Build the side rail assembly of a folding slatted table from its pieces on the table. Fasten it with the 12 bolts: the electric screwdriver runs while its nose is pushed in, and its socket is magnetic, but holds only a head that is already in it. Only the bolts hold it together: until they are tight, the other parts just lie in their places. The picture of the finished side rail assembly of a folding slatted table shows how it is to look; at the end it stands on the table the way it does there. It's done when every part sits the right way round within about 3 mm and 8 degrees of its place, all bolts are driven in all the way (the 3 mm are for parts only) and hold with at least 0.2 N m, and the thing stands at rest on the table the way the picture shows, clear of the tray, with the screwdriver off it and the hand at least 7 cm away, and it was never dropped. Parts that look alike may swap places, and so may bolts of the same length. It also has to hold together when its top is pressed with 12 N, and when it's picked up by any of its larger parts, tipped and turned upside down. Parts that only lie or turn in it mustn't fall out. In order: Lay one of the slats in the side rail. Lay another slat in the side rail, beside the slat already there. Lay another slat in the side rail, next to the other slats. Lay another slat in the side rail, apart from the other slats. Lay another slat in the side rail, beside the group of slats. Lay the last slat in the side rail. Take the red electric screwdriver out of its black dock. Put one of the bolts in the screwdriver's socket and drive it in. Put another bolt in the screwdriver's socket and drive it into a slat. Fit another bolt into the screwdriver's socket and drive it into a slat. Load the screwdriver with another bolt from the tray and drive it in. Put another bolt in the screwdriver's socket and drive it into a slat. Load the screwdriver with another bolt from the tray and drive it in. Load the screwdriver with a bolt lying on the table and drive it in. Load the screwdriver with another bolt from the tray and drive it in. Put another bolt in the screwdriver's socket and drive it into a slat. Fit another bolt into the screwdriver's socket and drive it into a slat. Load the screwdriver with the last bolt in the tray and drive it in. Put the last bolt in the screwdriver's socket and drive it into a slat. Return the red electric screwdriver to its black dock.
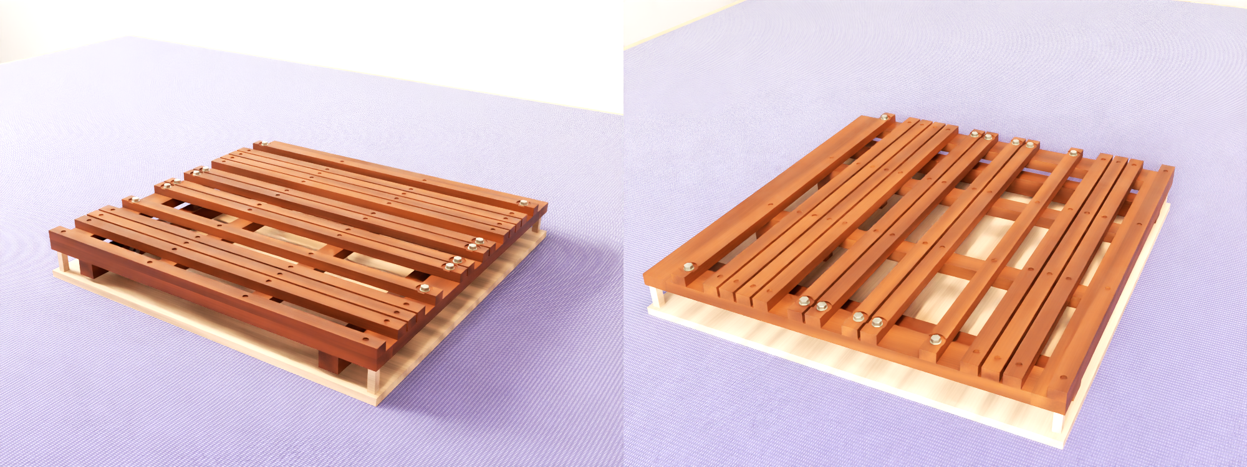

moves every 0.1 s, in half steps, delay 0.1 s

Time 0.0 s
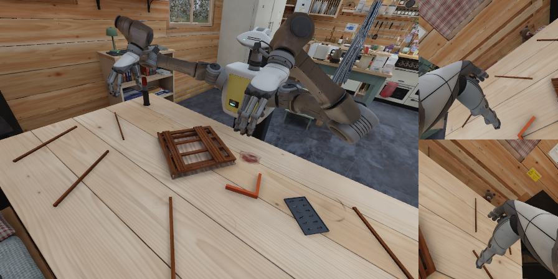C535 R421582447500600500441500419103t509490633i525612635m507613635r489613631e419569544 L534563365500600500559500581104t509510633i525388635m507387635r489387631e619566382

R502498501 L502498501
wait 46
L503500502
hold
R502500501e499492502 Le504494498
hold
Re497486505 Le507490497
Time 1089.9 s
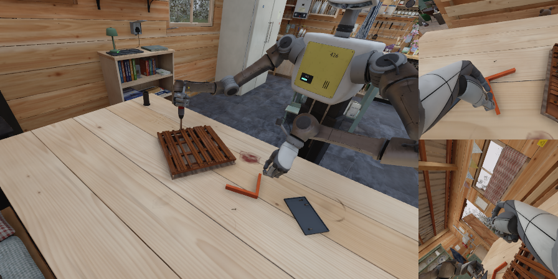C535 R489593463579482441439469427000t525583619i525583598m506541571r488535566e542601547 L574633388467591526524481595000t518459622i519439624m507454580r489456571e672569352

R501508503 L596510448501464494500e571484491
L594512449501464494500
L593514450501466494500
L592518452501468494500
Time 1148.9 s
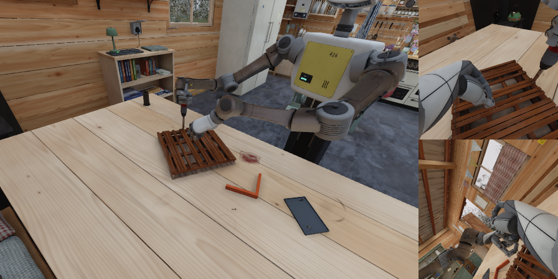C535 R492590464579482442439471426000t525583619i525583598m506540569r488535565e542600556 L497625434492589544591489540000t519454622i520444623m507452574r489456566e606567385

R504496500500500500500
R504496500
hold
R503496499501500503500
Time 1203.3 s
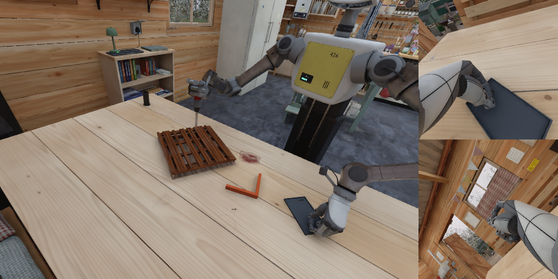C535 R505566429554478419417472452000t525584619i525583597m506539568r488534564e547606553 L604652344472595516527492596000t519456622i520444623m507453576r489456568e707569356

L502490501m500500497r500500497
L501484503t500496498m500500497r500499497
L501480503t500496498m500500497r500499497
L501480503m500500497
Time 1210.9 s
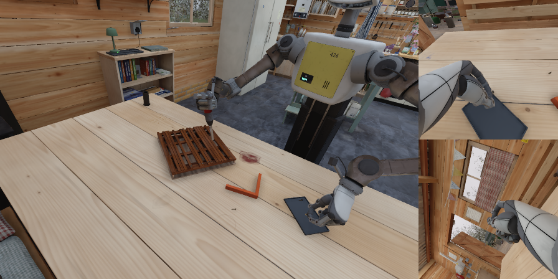C535 R516566403557463427420494440000t525584619i525583597m506539568r488534564e542602532 L598640346455586524525487596000t519455622i520443623m507451569r489454561e712565356

R526496434503488476500 L489480507507498516500t502495498
R526498434503488476500 L490482508507496516500t502496498
R525496435501488475500e503486437 L489480507509496517500t502496498
R527496435501488475500 L487482506509498517500t502495498
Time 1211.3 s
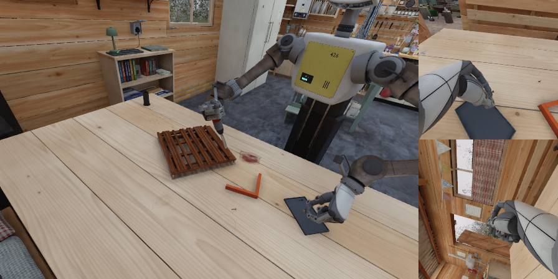C535 R521565391557454432425506434000t525584619i525583597m506539568r488534564e543600523 L595636347446580527525485596000t519455622i520443623m507451569r489454561e714566357

R526496434503488476500 L487482506507498516500t502495498
R526496434503488476500 L489482507507496516500t502495498i500503499
R526496437503488476500e517482429 L489482510509496517500t502496498
R527498435501488475500e522482429 L490482508509498517500t502496498
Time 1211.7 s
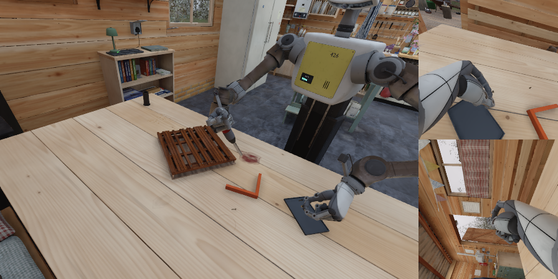C535 R527565374554443438436521426000t525584619i525583597m506539568r488534564e547598505 L591632348435570530525482595000t519455622i520443623m507451569r489454561e716570359

R529498436501488475500 L489480507506498517500t502495498
R533502438503488476500 L489482507506496517500t502495498
R539504442502488478500 L489482507507496516500t502495498e502524513
R545512457502490480500 L489484507507498516500t502495498
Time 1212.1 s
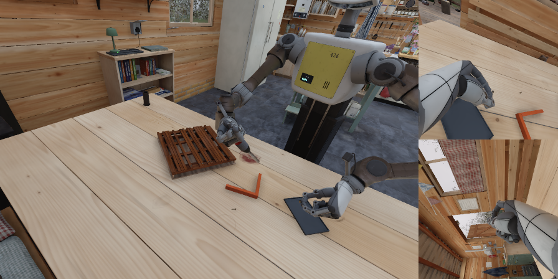C535 R532565362549435442447531421000t525584619i525583597m506539568r488534564e552595494 L589629349428561532525480595000t519455622i520443623m507451569r489454561e718574362

R547522472502492485500 L489484507507498516500t502495498
R543526491501496491500 L490486508506498513500t502496498
R537524504 L491484507504498512500t502496498
R527516509501500498500e510514506 L493486508504498509500t502496498
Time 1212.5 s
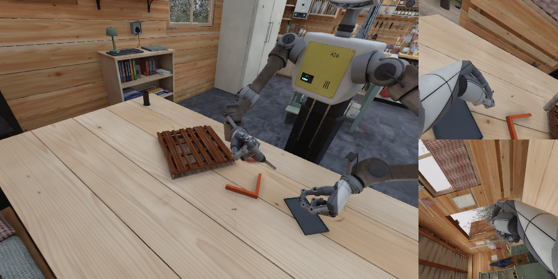C535 R542570355545430445455536418000t525584619i525583597m506539568r488534564e560598488 L586625350421551534526478594000t519455622i520443623m507451569r489454561e719580365

R518510509 L493488508501498505500t502496498
R511502504 L492488505500498504500t502495498
R509502505 L495490504501500503500t502495498
R507500504 L498494503t502496498
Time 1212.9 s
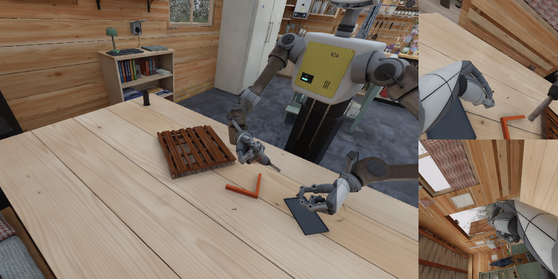C535 R545573356544430445456537418000t525584619i525583597m506539568r488534564e561600489 L584623351418547533526478594000t519455622i520443623m507451569r489454561e719582366

L498494503t502496498
R502496504 Lt502496498
R502498504 Lt502496498
Lt502496498
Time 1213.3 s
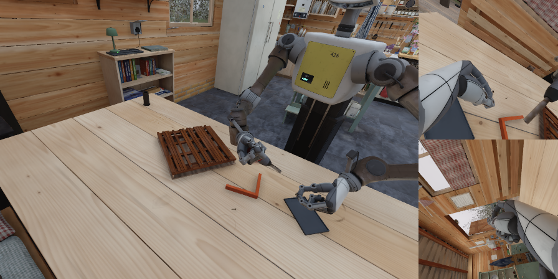C535 R546573356544430444456537418000t525584619i525583597m506539568r488534564e562600489 L584622351418547534526477594000t519455622i520443623m507451569r489454561e718582366

Lt502496498
Lt502496498
Lt502496498
Lt502496498
Lt502495498
Lt502495498
Lt502496498
Lt502496498
Lt502496497
Lt502496498
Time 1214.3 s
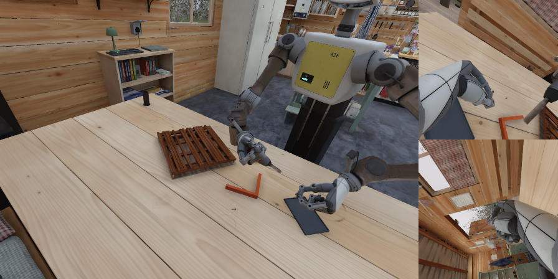C535 R546574356544430445456537418000t525584619i525583597m506539568r488534564e562600489 L584622351418547534526477594000t519455622i520444623m507451569r489454561e718582366

Lt502495498
Lt502495498
Lt502495498
Lt502495498
Lt502495498
Lt502495498
Lt502495498
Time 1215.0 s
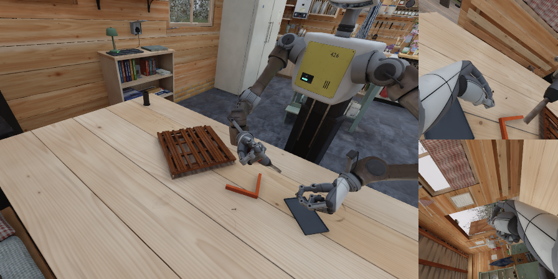C535 R546574356544430444456537418000t525584619i525583597m506539568r488534564e562600489 L584622351418547534526477594000t519455622i520443623m507451569r489454561e718582366

Lt502495498
Lt502495498
L499496509t502495498
L498496520t502496497
L496496530t502496497
L495496536t502495498e492514505
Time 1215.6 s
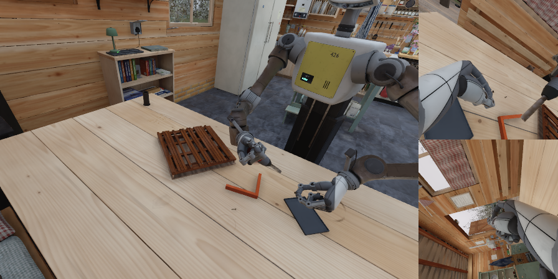C535 R546574356544430445456537418000t525584619i525583597m506539568r488534564e562600489 L583622354418547534526477594000t519455622i520444623m507451569r489454561e718583366

L493494543t502495498
L490492548499500502500t502495498
L489492549t502495498e485522505
L487492548t502495498
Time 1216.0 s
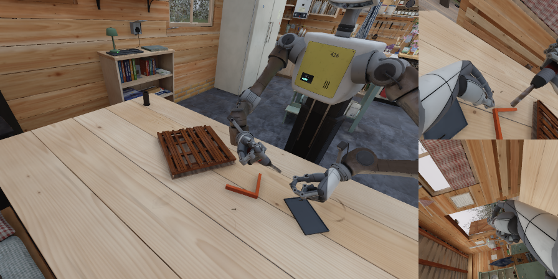C535 R546574356544430445456537418000t525584619i525583597m506539568r488534564e562600489 L581621363418547533526478594000t519455622i520444623m507451569r489454561e716587368

L488492547t502495498
L490494543t502495498
L492494537t502495498
L492494528t502495498
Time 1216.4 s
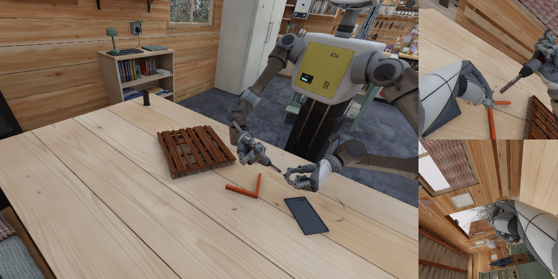C535 R546574356544430445456537418000t525584619i525583597m506539568r488534564e561600489 L578620372418546533526478594000t519455622i520443623m507451569r489454561e714592370

L494494518
hold
L500498504
hold
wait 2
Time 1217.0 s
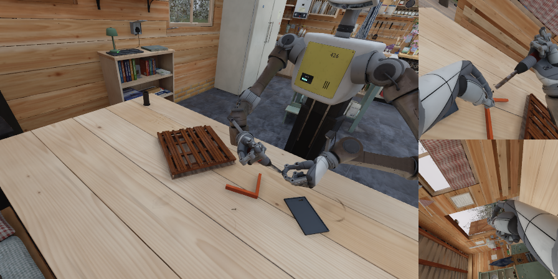C535 R546574356544430444456537418000t525584619i525583597m506539568r488534564e562600489 L578620374418546534526478594000t519455622i520443623m507451569r489454561e713593370

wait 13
Lt502494497i501504498
L499496502t502492496i501506497m500500499e493496496
L496492500r500499499
L495492501t502491496i501507497
L495494501
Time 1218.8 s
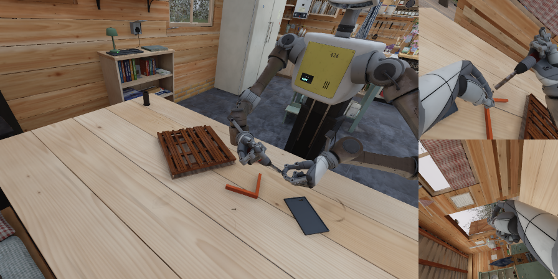C535 R546574356545430445456537418000t525584619i525583597m506539568r488534564e562600489 L577619373418546534526478594000t519455622i520444623m507451568r489454561e712592369

L497494501
L497494501
hold
L499496502
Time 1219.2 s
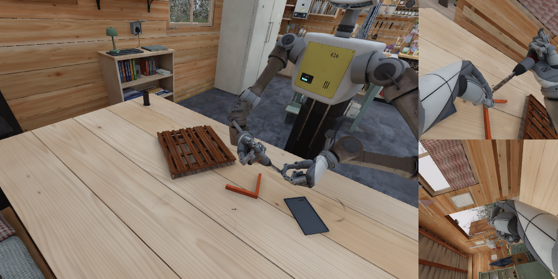C535 R546574356544430444456537418000t525584619i525583597m506539568r488534564e562600489 L576619373418546534526478594000t519455623i520444623m507452568r489453560e711592369

hold
L500496500
L498496499
L498498499500498500500
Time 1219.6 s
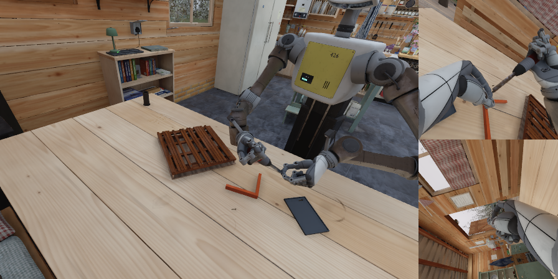C535 R546574356545430445456537418000t525584619i525583597m506539568r488534564e562600489 L576618373418546534526478594000t519455623i520444623m507452568r489453560e711592369

L500498500503496499500
L501496503505494499500
L500496504509490496500
L500496504511488493500e482498491
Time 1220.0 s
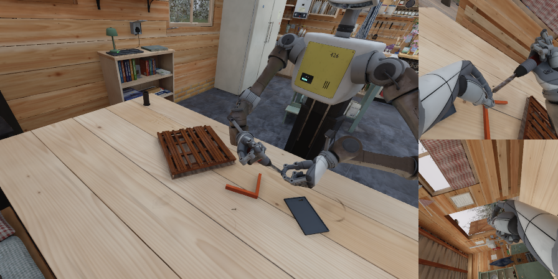C535 R546573356545430445456536418000t525584619i525583597m506539568r488534564e562600489 L576618372417546532523475594000t519455623i520444623m507452568r489453560e710593369

L500496507512486491500
L500496507514486492500e481514505
L500496507513486494500e482528515
L500494507513488494500
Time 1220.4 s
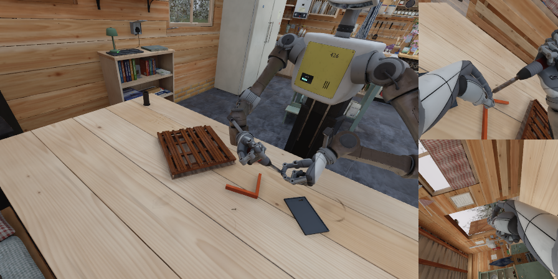C535 R546574356545430445456536418000t525584619i525583597m506539568r488534564e562600489 L576618373417548529512465593000t519455623i520444624m507452568r489453560e707595370

L500496504516496496500
L499496502517502499500
L500498500516508500500
L500498500514512504500
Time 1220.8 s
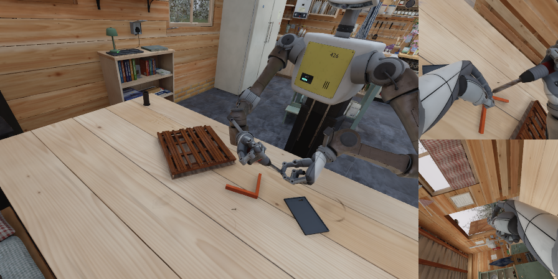C535 R546574356545430444456537418000t525584619i525583597m506539568r488534564e561600489 L576618374417546531508455589000t519455623i520444623m507452568r489453560e706595369

L500498500514512504500
L500498500514512504500
L500498500514512504500
L500496500514512504500
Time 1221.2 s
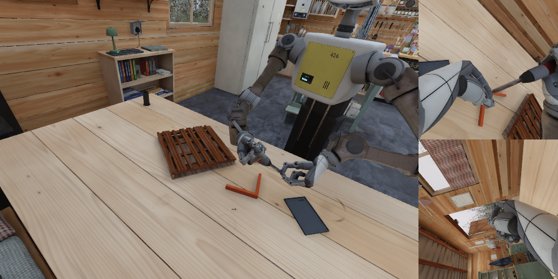C535 R546574356545430444456537418000t525584619i525583597m506539568r488534563e561600489 L576618374419540543517446582000t519455623i520444623m507452568r489453560e709590366

Rr499502496 L500498500514512504500
L501498498514512504500
L500500500514512504500
L500498500512512503500
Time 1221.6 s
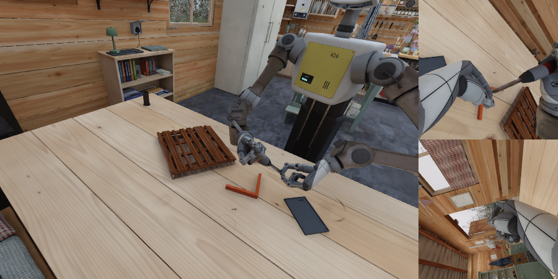C535 R546574356545430444456537418000t525584619i525583597m506539568r488534563e561600489 L576618374422532554526438574000t519455623i520444623m507452568r489453560e710584363

L500500500512512503500
Rm500502496 L502500501514512504500
L502500501514512504500
L502500501514512504500
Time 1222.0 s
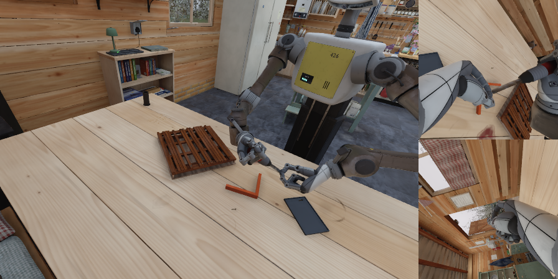C535 R546574356544430444456537418000t525584619i525583597m506539568r488534563e561600489 L575618374426524563534432565000t519455623i520444623m507452568r489453560e710577359

L499500502512512503500
L500500500513512501500
L502500501513512501500t502490495
L501500498512512503500
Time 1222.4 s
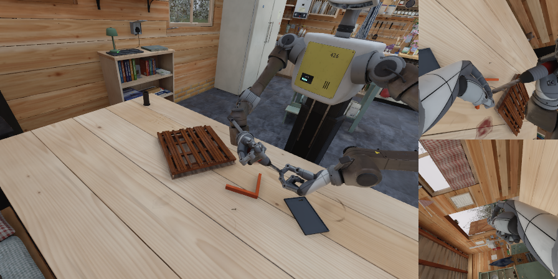C535 R546574356544430444456537418000t525584619i525583597m506539567r488534563e561600489 L575618374432515572541426554000t519455623i520444623m507452568r489453560e706567354

L502504497512510503500
L502500501512512503500e479502497
Rm500502496r500502496 L500498507513514501500
L499496506514514504500
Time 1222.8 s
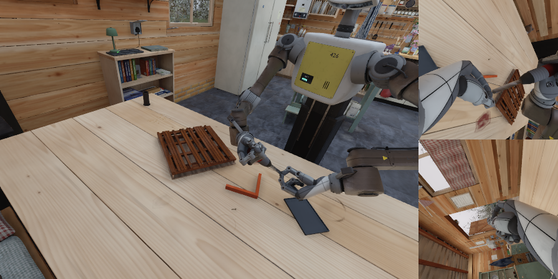C535 R546574356544429444456537418000t525584619i525583597m506539567r487534563e562601489 L576619373437505578547423543000t519455623i520444623m507452568r489453560e701560351

L498498503514512504500
L499498502514512504500
L499498502514512504500
L499500502514512504500
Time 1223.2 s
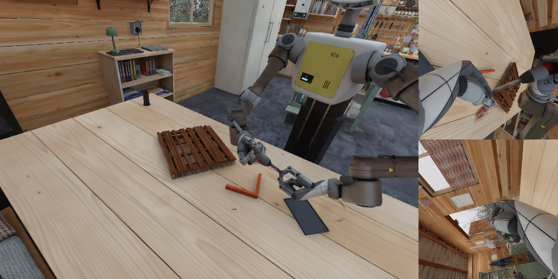C535 R546574356544430444456537418000t525584619i525583597m506539567r488534563e562600489 L576618374446494584553420529000t519455623i520444623m507452568r489453560e700571354

L499500502514512504500
L499500502514512504500
L498500503514512504500
L500498504511512504500
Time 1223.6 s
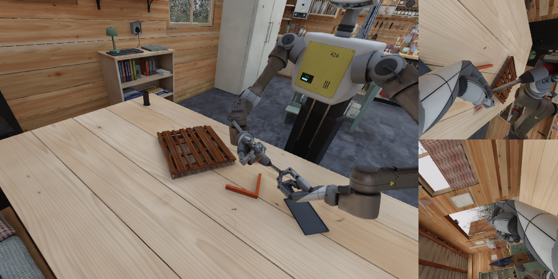C535 R546574356544430444456537418000t525584619i525583597m506539567r488534563e562600489 L576618374453483587557419515000t519455623i520444624m507452568r489453560e696579357

L501498503508508502500
hold
hold
hold
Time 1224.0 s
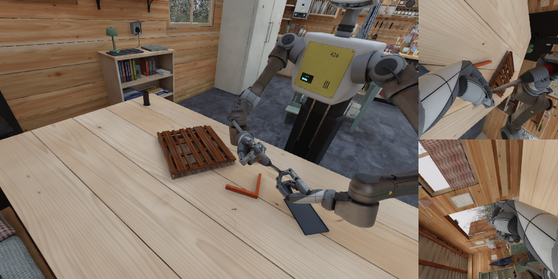C535 R546574356544430444456537418000t525584619i525583597m506539567r488534563e562600489 L576618374458478588559420509000t519455623i520444623m507452568r489453560e694581357

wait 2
Lt501491496
Lt501493497i501504498
L502496504t501494497
Lt501495497i500503499
L504498505t501496498i500502499m500500501r500501501
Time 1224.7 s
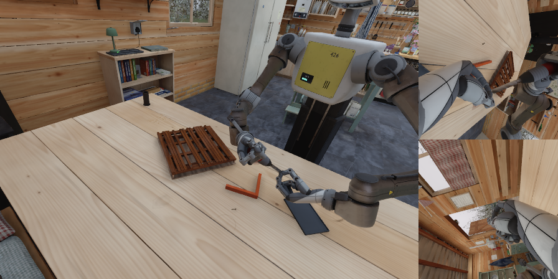C535 R546574356544430444456537418000t525584619i525583597m506539567r488534563e562600489 L576618374458478588559420509000t519455623i520444624m507452568r489453560e694580357

L504500505m500501502r500501502
L506502506m500501503r500501503
L509504505t501497498i500502499m500500503
L510506506m500500503r500501502
